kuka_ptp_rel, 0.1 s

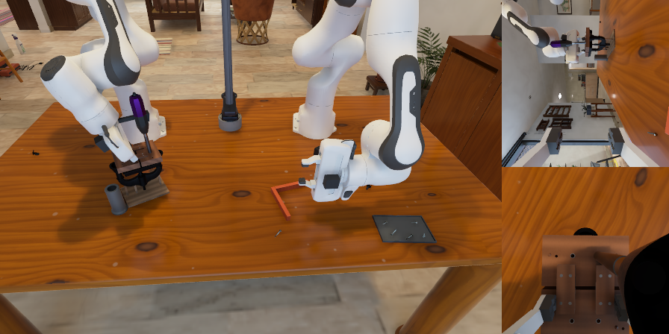R joints 34 -14 -31 161 20 41 -128, 400 -293 166, -15 33 -93, 90 44 1, 64. L joints -3 29 -3 132 85 94 -71, 512 200 151, 0 -100 0, 0 0 -100, 52. Camera 1118 3 669, -78 6 -63, 7 100 1

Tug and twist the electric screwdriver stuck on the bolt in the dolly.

R: GRIP(54.5)
